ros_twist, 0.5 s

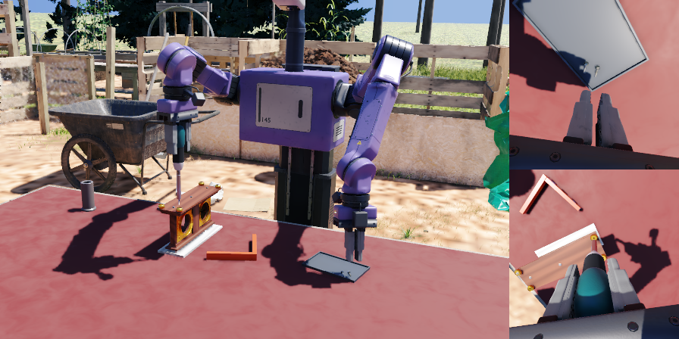R 633 -64 298, 0 0 -100, 98 -18 0, 35. L 529 374 63, 16 10 -98, -56 83 -1, 11. Base. Camera 1642 650 593, -86 -43 -27, -45 89 2

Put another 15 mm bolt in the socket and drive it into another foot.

right_twist: {linear: {x: 0.002, y: 0.000, z: -0.016}, angular: {x: 0.00, y: 0.00, z: 0.00}}
right_gripper: {position: 0.025}
left_twist: {linear: {x: 0.000, y: 0.000, z: 0.000}, angular: {x: 0.00, y: 0.00, z: 0.00}}
left_gripper: {position: 0.011}
cmd_vel: {linear: {x: 0.000, y: 0.000}, angular: {z: 0.000}}
